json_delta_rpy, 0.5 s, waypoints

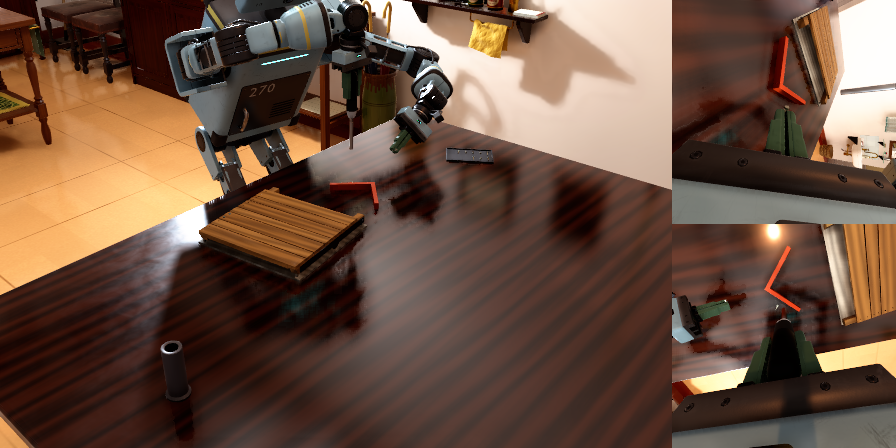R 520 -15 294, 0 -1 -100, 17 -99 1, 29. L 532 146 90, 15 -85 -50, -45 -51 73, 2. Base. Camera 1921 -1150 920, -69 53 -50, 61 79 0

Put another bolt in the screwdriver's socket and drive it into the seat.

{"right": {"position": {"x": 0.0, "y": 15.3, "z": -7.4}, "rotation": {"roll": 0.1, "pitch": -0.1, "yaw": 0.0}, "grip": 0.00}, "left": {"position": {"x": -13.4, "y": -57.1, "z": 4.7}, "rotation": {"roll": -3.2, "pitch": -36.0, "yaw": -13.9}, "grip": 0.03}, "base": {"forward": 0.0, "left": 0.1, "turn_left": 0.0}}
